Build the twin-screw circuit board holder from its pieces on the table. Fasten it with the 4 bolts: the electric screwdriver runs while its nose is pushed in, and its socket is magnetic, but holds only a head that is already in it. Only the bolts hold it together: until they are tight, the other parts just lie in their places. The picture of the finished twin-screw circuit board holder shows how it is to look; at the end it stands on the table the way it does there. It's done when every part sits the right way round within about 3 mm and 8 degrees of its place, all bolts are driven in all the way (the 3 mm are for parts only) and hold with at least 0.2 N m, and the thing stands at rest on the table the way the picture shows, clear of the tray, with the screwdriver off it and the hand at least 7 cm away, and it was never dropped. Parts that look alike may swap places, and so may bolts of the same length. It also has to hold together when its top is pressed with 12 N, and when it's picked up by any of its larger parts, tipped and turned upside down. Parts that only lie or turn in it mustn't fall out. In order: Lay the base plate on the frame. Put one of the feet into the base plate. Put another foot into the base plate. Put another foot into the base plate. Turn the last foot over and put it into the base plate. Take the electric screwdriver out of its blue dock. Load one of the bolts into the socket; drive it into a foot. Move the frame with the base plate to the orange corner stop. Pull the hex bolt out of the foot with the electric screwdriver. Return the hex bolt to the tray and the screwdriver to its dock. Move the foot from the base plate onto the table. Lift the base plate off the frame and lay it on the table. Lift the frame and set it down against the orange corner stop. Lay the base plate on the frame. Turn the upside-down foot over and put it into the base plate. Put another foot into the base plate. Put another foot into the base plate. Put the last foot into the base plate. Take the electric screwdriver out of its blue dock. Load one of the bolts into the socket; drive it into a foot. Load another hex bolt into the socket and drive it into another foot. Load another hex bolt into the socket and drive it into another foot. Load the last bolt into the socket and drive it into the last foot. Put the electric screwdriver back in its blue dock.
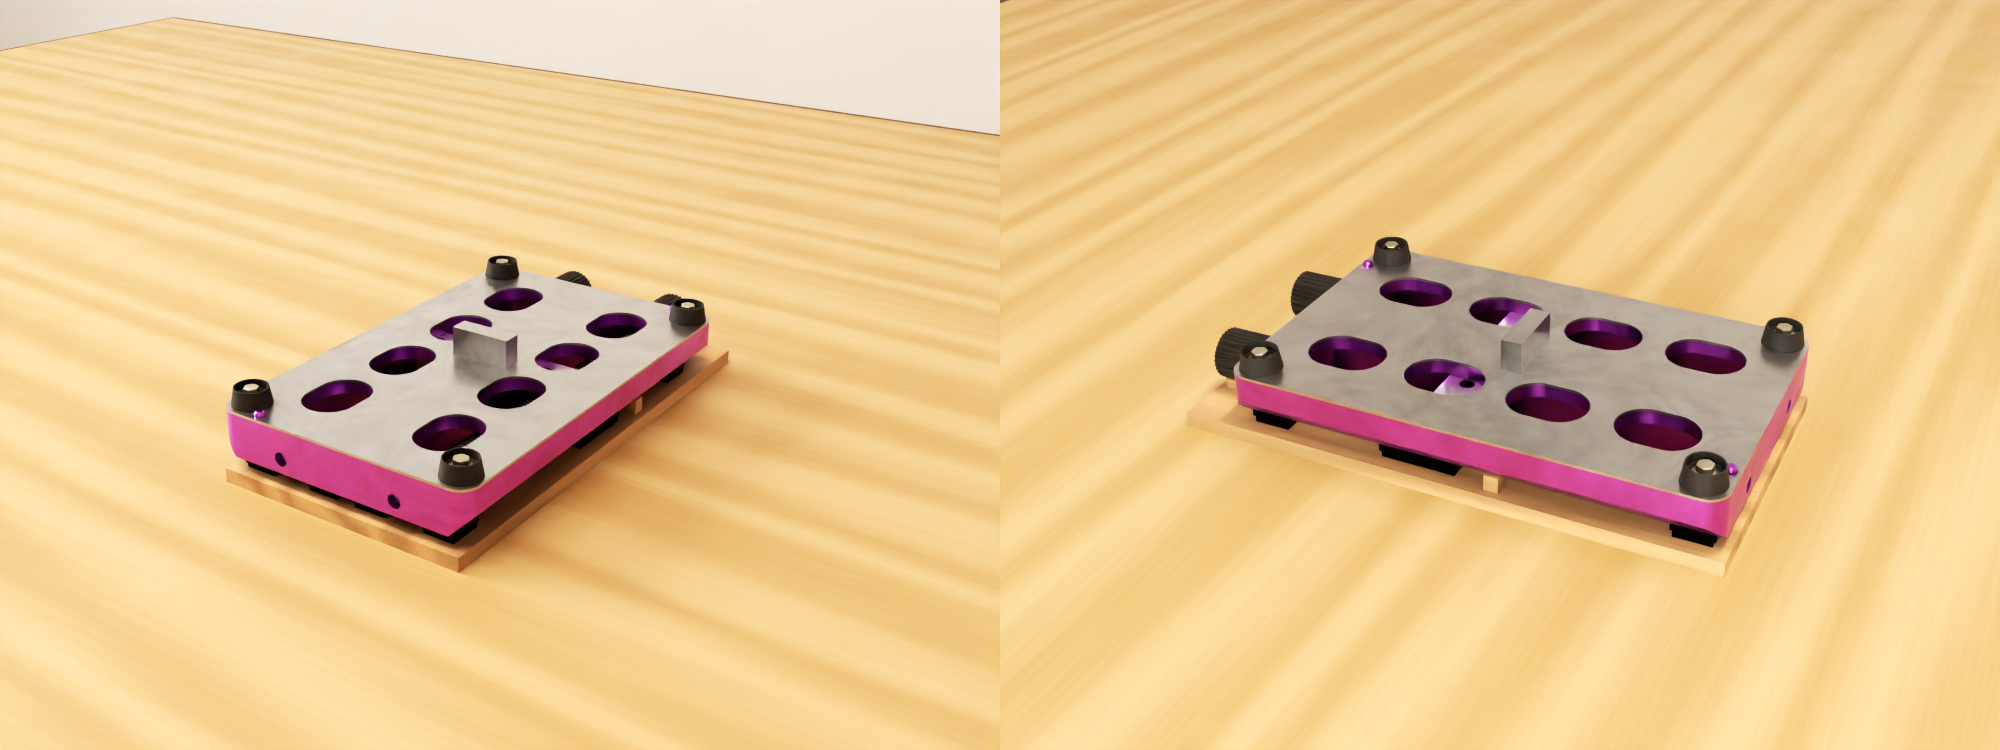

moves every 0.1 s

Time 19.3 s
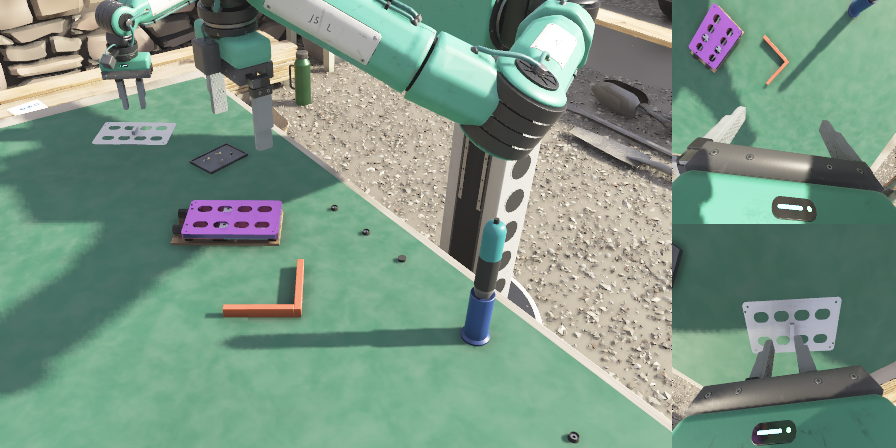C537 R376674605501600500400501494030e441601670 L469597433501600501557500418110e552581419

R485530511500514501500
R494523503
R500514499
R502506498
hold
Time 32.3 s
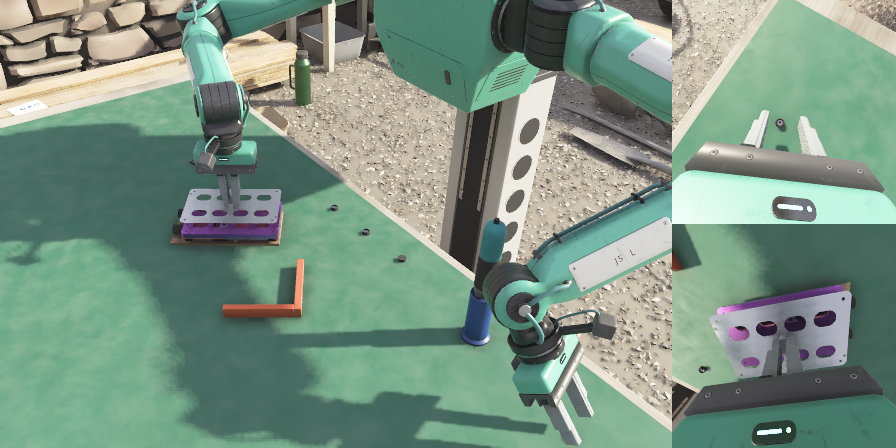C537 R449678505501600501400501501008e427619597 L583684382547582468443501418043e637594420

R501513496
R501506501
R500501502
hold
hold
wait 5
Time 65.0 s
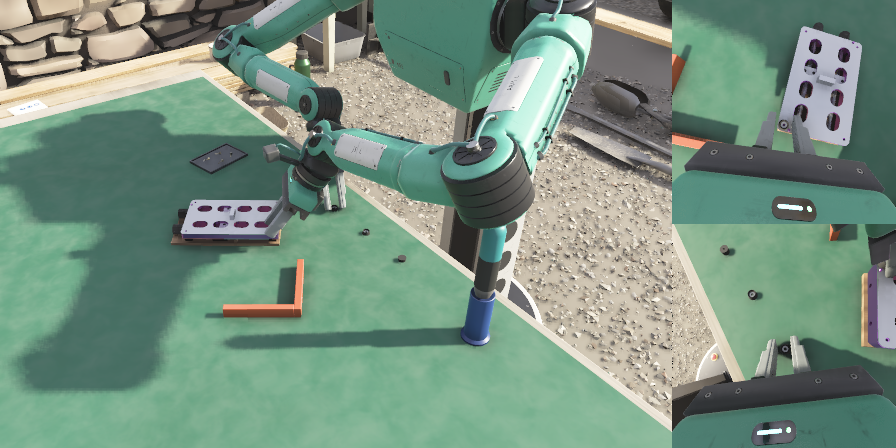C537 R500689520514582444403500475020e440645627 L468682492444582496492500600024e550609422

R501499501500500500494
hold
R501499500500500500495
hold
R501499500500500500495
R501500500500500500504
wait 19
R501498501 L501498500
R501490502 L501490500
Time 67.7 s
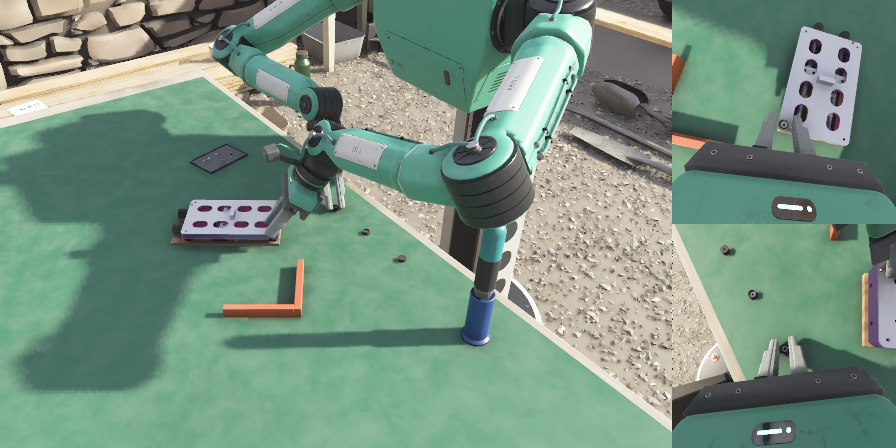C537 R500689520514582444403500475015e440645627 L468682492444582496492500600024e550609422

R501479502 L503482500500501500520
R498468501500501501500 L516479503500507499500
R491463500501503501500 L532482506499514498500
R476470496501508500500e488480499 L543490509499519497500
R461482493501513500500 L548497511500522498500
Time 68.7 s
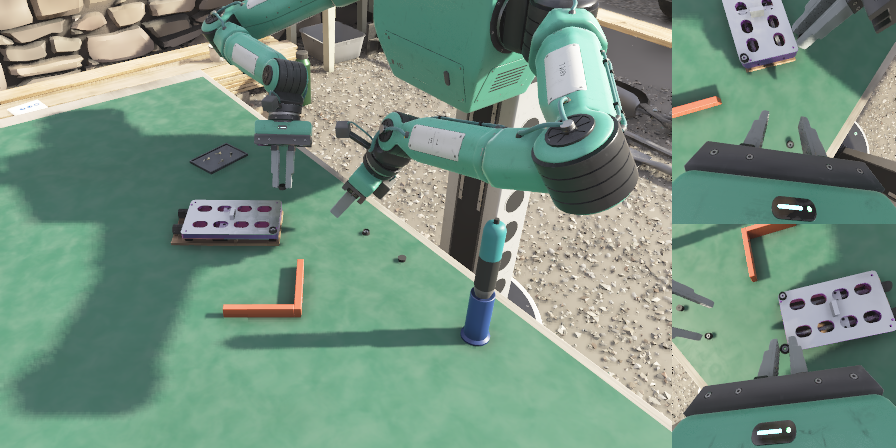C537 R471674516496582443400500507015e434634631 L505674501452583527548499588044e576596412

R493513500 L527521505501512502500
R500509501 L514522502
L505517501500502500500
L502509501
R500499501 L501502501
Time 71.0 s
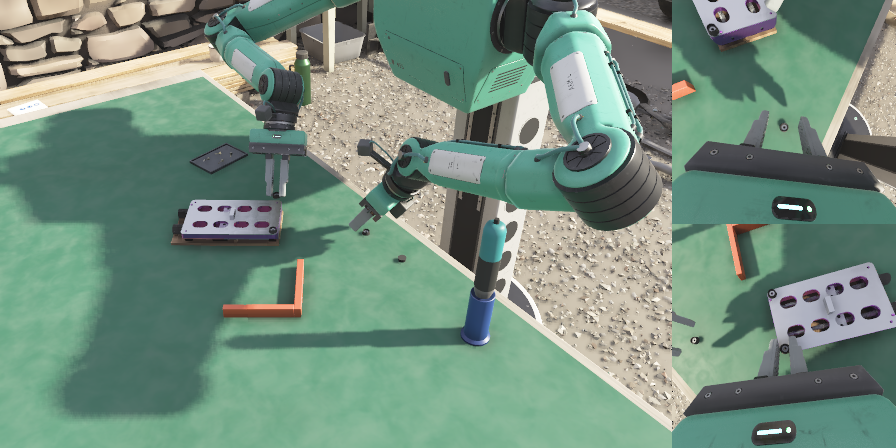C537 R470679515495582443400500509015e435636632 L512683502454582533558500582044e582601411

R501505499
R501505500
R501505500
R501505501
R502505500
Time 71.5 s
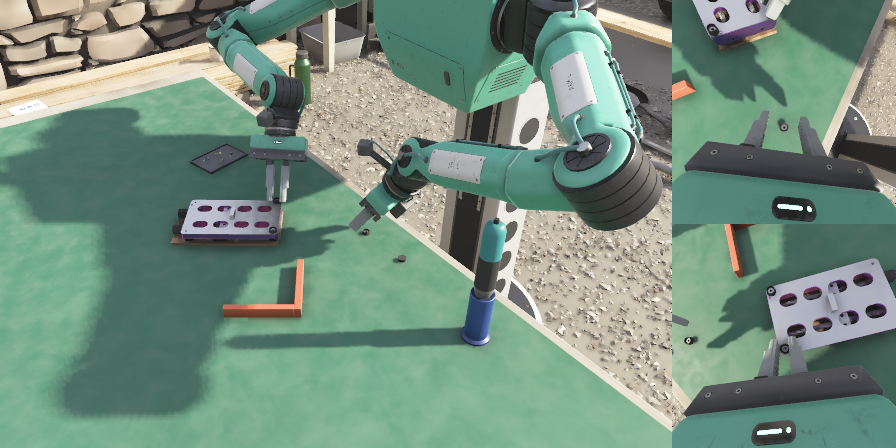C537 R470682515494582443400499509015e436638632 L512683502454582533558500582044e582601411

R501503500
R501499501
hold
hold
hold
hold
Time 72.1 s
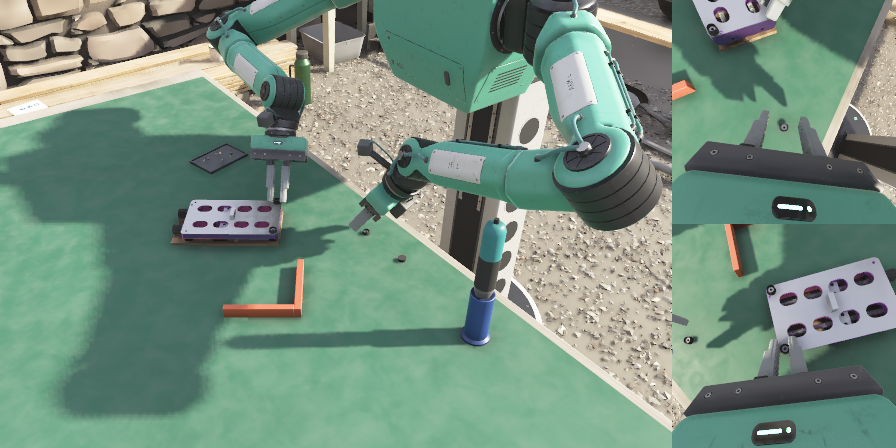C537 R470682515494582443400500509015e436638632 L512683502454582533558500582044e582601411

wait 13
R501499500
R500499499
hold
R501500500
hold
hold
hold
hold
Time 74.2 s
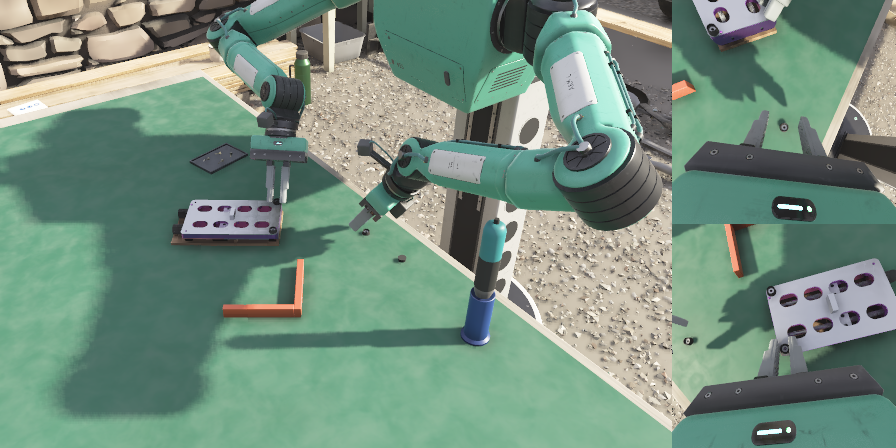C537 R470682515494582442400499509015e436638632 L512683502454582533558500582044e582601411

hold
hold
hold
R501499501
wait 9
R501499501500500500514
R501499501500500500509
hold
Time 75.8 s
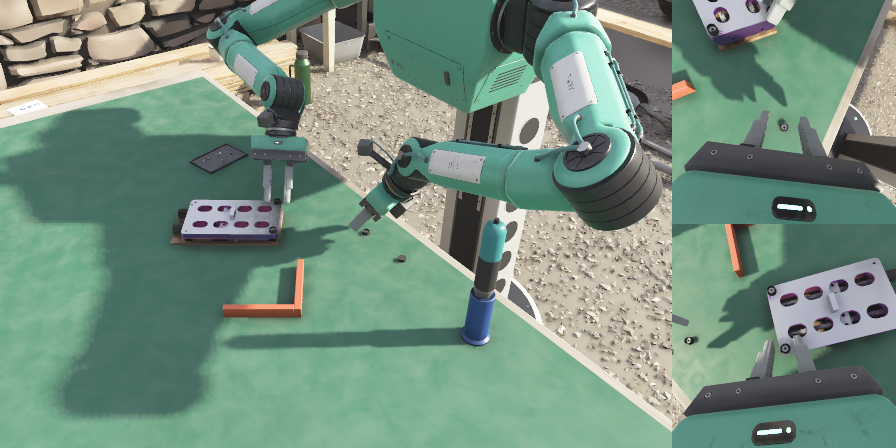C537 R470682515494582443400500509028e436638632 L512683502454582533558500582044e582601411

hold
hold
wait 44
L501500501500500500494
L501501501
L502503501500500500494
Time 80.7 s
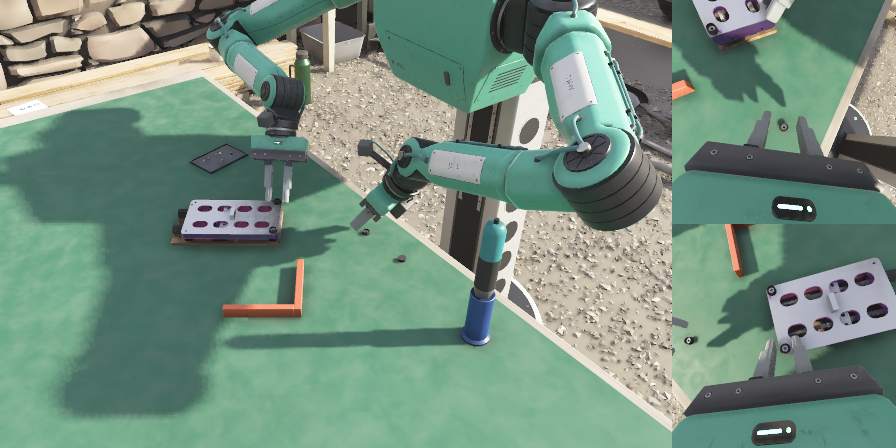C537 R470682515494582443400500509024e436638632 L512684502454582533558499582038e582601411

L503504501
L503504501500500500494
L502504501
L502504501
L501505501
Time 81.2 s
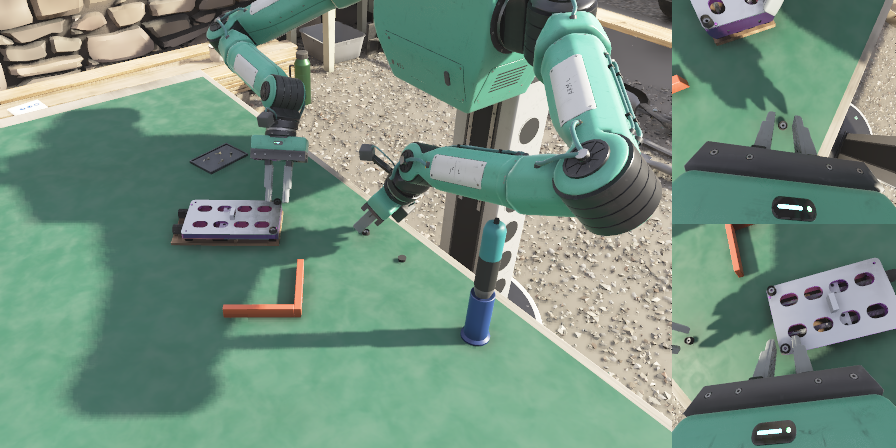C537 R470682515494582443400500509024e436638632 L513686502454582533558499582026e582603411

L501505500
L501504501
L501504501
L500504501
L500505501
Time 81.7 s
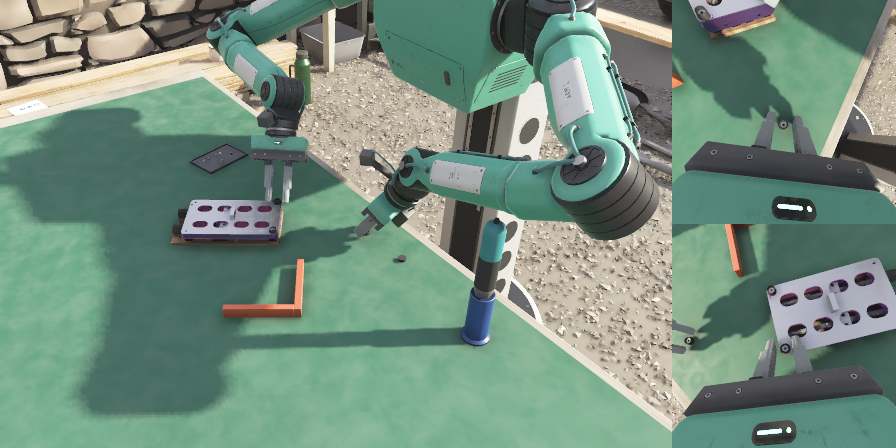C537 R470682515494582443400500509024e436638632 L513689502454582533558499582026e582605412

L501505501
L501504501
L501499501
hold
hold
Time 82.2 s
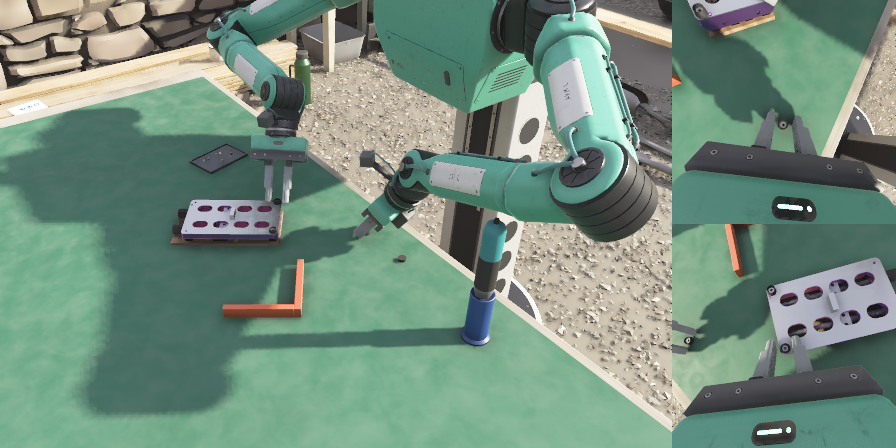C537 R470682515494582443400500509024e436638632 L513689502454582533558499582026e582606412

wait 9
L500500500
hold
L500499501500500500494
hold
L501499501500500500494
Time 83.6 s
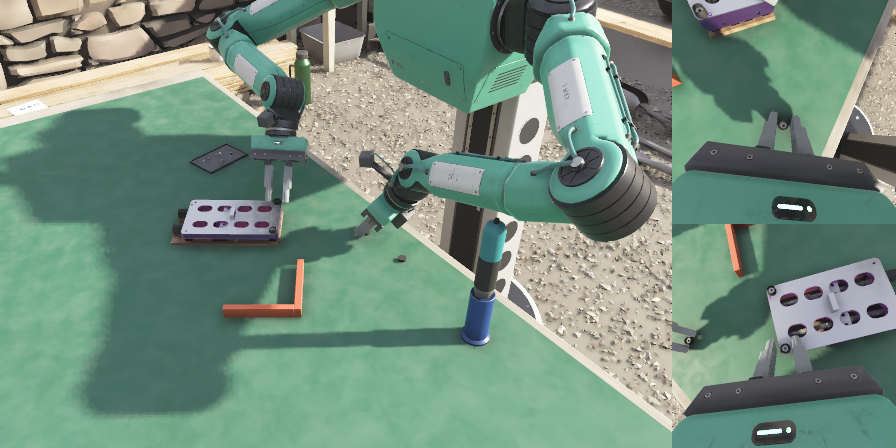C537 R470682515494582443400500509024e436638632 L513689502454582533558499582020e582606412

L501499501500500500494
hold
L501499501500500500495
hold
L501500500500500500495
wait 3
L500499501
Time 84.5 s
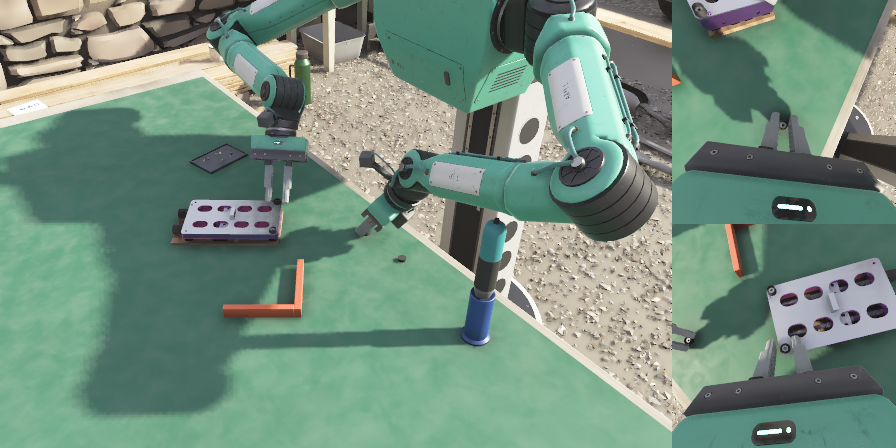C537 R470682515494582443400500509024e436638632 L513689502454582534558499582014e582606412

hold
hold
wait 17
R500493501 L501493501
R498485502 L501483501
R493479508 L497471502499498499500
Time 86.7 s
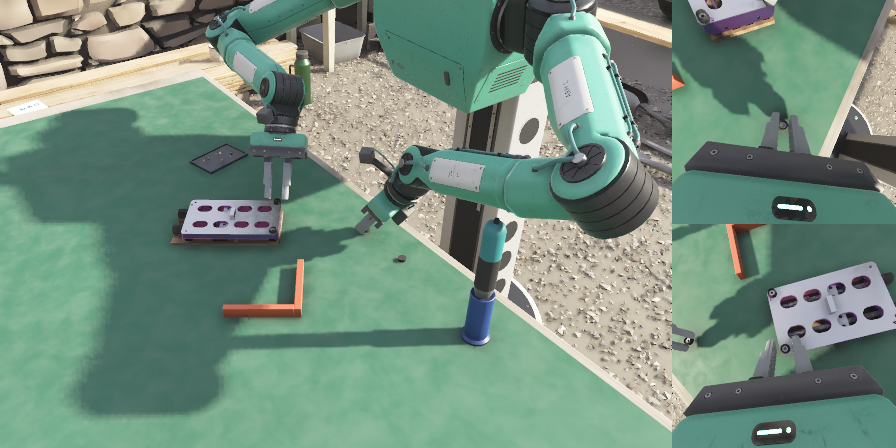C537 R469679515494582442400500509024e435637632 L513686503454582534558499582014e582603411

R487479519 L490462503499495498500
R482483528 L477467505499489495500
R480490534 L463482506499480491500
R479494535e505474542 L453494507499474490500
R477495533 L449497507498472491500
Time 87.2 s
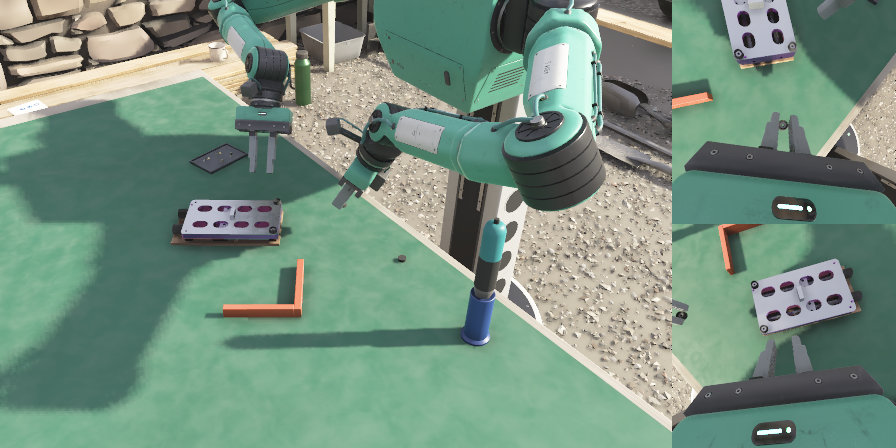C537 R460672529494582443400500510024e436626649 L499674504457588520534495594014e562597415

R478494532 L449497508497471492500
R478493531 L450497509497470494500
R478493533 L452498509497470496500
R478492534 L454499507496470498500
R479491534 L454499507496469499500
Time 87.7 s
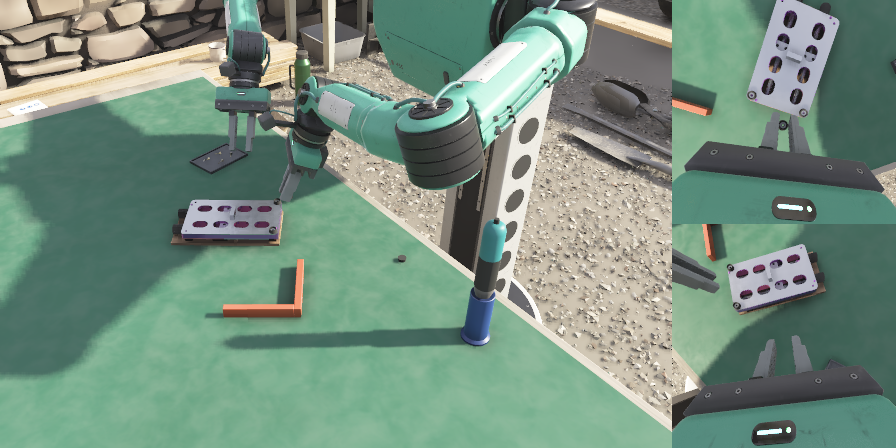C537 R448669547494582443400500509024e443612670 L472673508463593493479499598014e532600432

R479491533 L453500508495469501500
R478493533 L451499508495470503500
R477494533 L449499508494470505500
R477495532 L448497507494470506500
R478495531 L449496507493471508500
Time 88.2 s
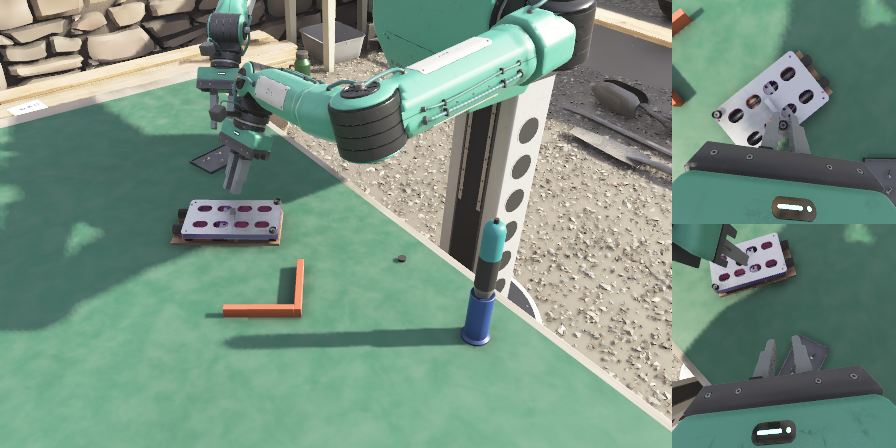C537 R435665564494582442400500509024e454599685 L445673513472589465430505571014e511604456

R482496525 L454499506493474509500
R488496517 L461505505494477509500
R494497509 L474510503496484507500
R498498504 L487514501498493504500
R501498500 L496511499
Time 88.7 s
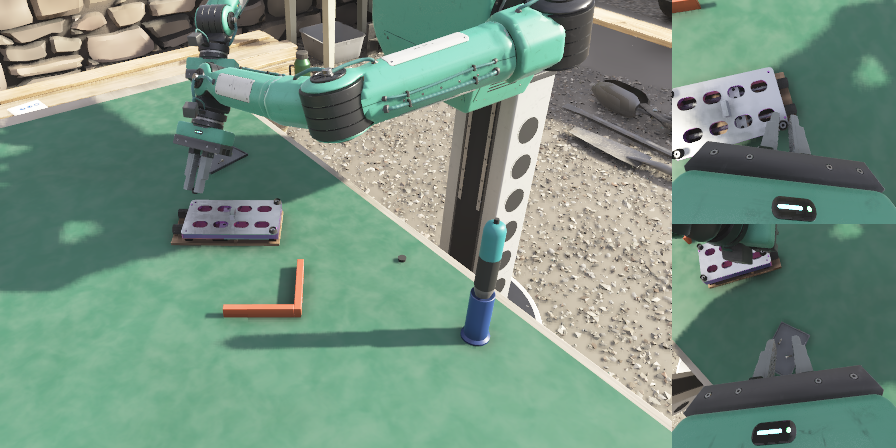C537 R429664573494582442400500509024e458594690 L427677516477583449409501542014e501609477

hold
L501500499
hold
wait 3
L502499500
hold
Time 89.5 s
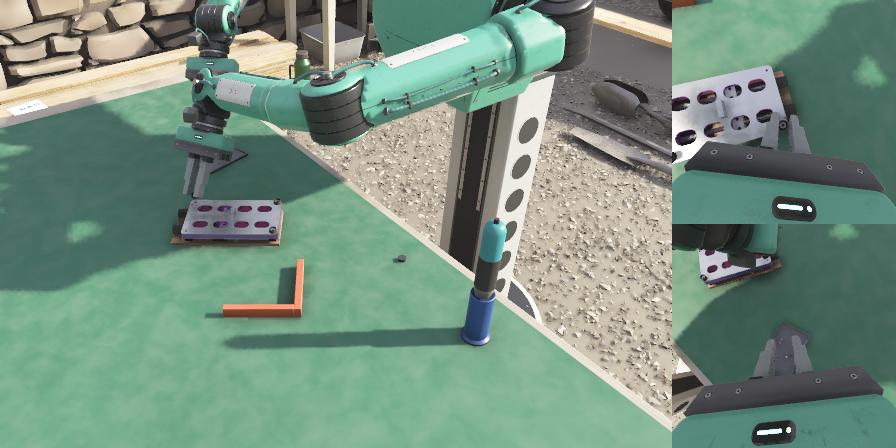C537 R429664573494582443400500509024e459594690 L427678516476583449410501543014e501610477

hold
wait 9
L501501500
L501503500
L501505500499500501500
L500504500
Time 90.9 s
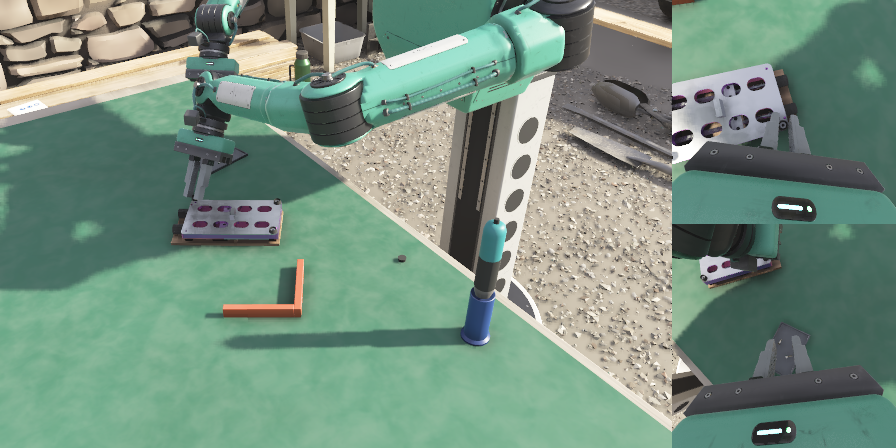C537 R429664573494582443400500509024e458594690 L427680516476582448410501543014e501611477

L500504500
L501505499
L501505499
L501505500
L501499500
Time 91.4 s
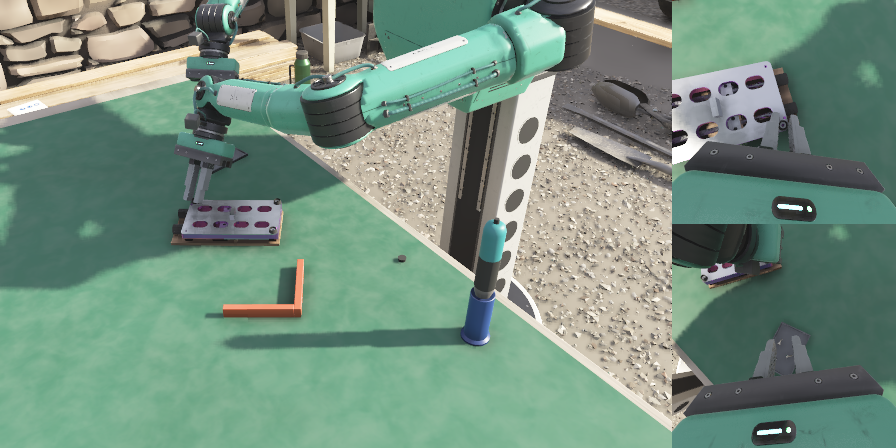C537 R429664573494582443400499509024e458594690 L427682516476582448410500543014e501612478

hold
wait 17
L501499499
hold
hold
L502499499
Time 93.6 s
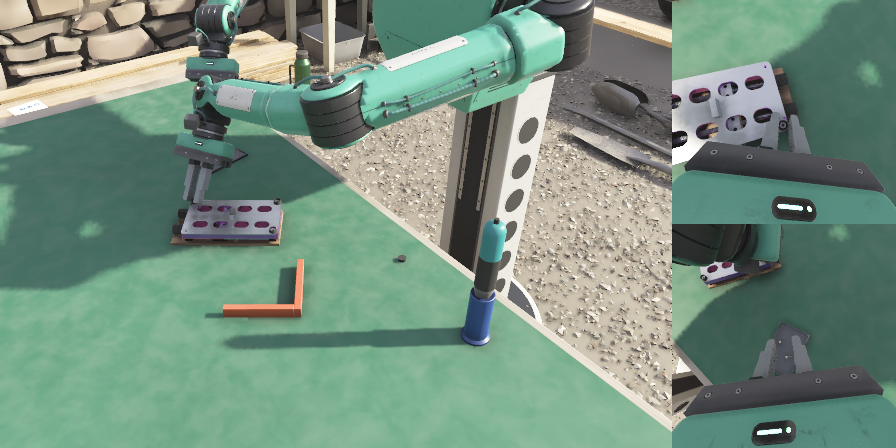C537 R429664573494582443400500509024e458594690 L427682515476582448410501543014e501612478

hold
hold
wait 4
L501499500500500500515
L501499500500500500509
hold
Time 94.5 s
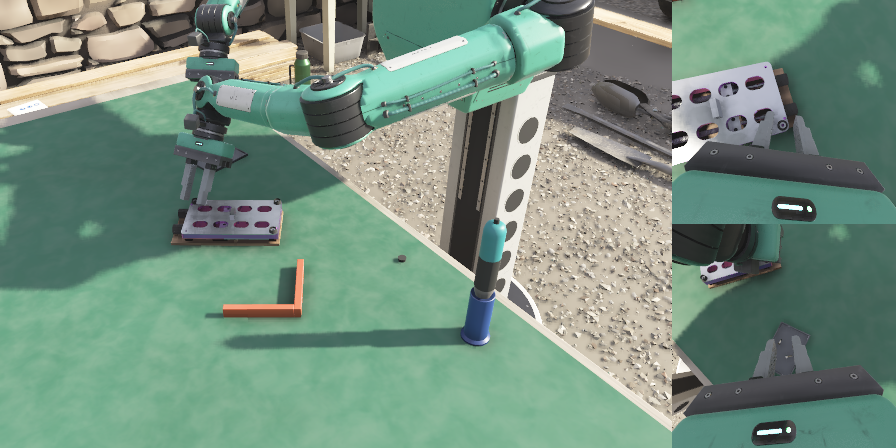C537 R429664573494582443400500509024e458594690 L427682515476582448410501543023e501612478

hold
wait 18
L502494499
L504484498
L513479495501499500520
L528480490501497500500
